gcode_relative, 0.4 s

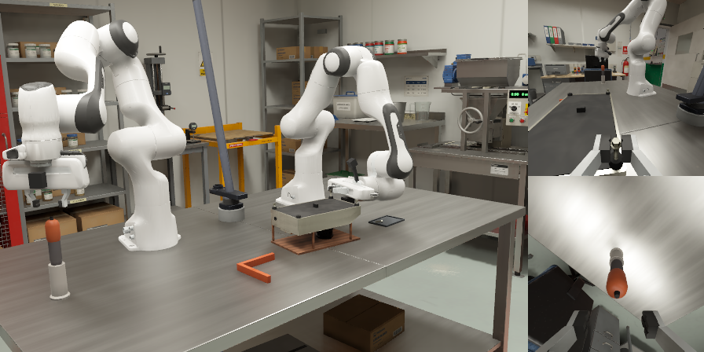R 258 -745 1006, 0 0 -100, 71 71 0, 55. L 372 162 903, -27 -96 11, -96 28 1, 11. Camera 1541 -1150 1297, -75 64 -19, 65 76 -3

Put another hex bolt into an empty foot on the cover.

T2 G91 G1 X0.1 Y0.0 Z-4.6 A0.0 B0.0 C0.0 S0.4
